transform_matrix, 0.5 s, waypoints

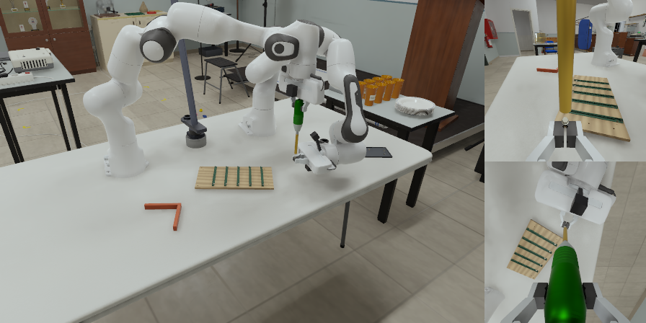R 539 158 334, 1 -2 -100, 100 0 1, 36. L 543 166 114, -34 -94 0, -94 34 0, 2. Camera 1429 -676 786, -73 48 -49, 55 83 0
right matrix: 0.003 1.000 0.007 0.539 1.000 -0.003 -0.024 0.158 -0.024 0.007 -1.000 0.334; gripper: 0.036
left matrix: 0.001 -0.941 -0.340 0.543 -0.001 0.340 -0.941 0.166 1.000 0.001 -0.001 0.114; gripper: 0.002

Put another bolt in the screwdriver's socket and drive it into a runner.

right matrix: 0.003 1.000 0.007 0.539 1.000 -0.002 -0.024 0.158 -0.024 0.007 -1.000 0.335; gripper: 0.000
left matrix: -0.066 -0.938 -0.339 0.570 -0.130 0.345 -0.929 0.222 0.989 -0.017 -0.145 0.104; gripper: 0.006
